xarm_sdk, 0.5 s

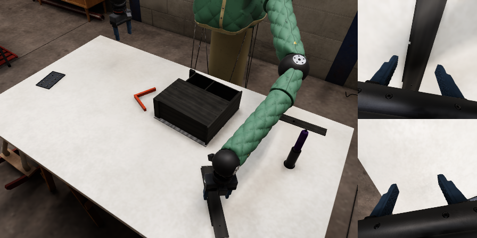R 562 -331 1042, 0 1 -100, 100 -9 0, 76. L 1016 468 820, 4 -4 -100, -62 79 -6, 72. Base. Camera 1524 629 1758, -59 -38 -71, -54 84 0
right.set_servo_cartesian([562.3, -331.4, 1041.7, 179.9, -0.4, 84.8])
right.set_gripper_position(586)
left.set_servo_cartesian([1016.4, 468.5, 820.3, -176.8, 0.1, -141.9])
left.set_gripper_position(558)
base.move(0.0, 0.0, 0.0)

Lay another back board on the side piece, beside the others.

right.set_servo_cartesian([562.3, -331.6, 1041.6, 179.9, -0.4, 84.8])
left.set_servo_cartesian([1015.7, 469.0, 794.0, -176.7, 0.0, -141.7])
left.set_gripper_position(440)
base.move(0.0, 0.1, 0.0)
